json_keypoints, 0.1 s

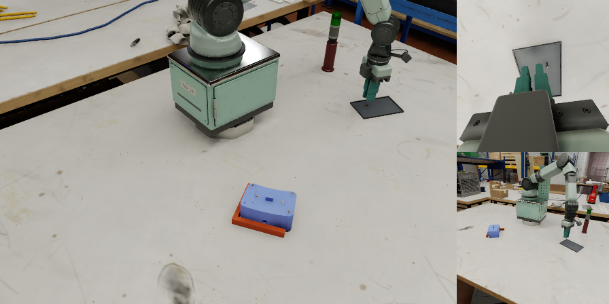R 250 395 66, 0 0 -100, -92 38 0, 11. Camera 875 -688 816, -59 48 -65, 63 78 0
{"arm": {"points": [249.7, 395.2, 185.7, 264.3, 389.3, 65.8, 235.7, 401.2, 65.7]}}

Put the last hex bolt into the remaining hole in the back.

{"arm": {"points": [229.5, 408.0, 163.3, 243.9, 401.9, 43.4, 215.6, 414.3, 43.3]}}
